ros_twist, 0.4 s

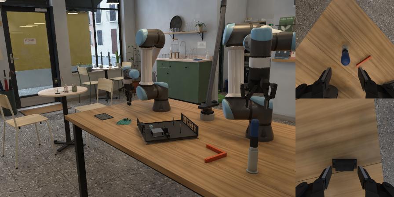R 146 -761 48, -1 0 -100, -26 -97 0, 59. L 453 601 300, 0 0 -100, 68 -73 0, 60. Camera 1423 1109 567, -61 -76 -22, -78 63 -3

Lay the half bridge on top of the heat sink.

right_twist: {linear: {x: 0.000, y: 0.000, z: -0.008}, angular: {x: 0.00, y: 0.00, z: 0.00}}
right_gripper: {position: 0.059}
left_twist: {linear: {x: 0.000, y: 0.000, z: 0.000}, angular: {x: 0.00, y: 0.00, z: 0.00}}
left_gripper: {position: 0.060}
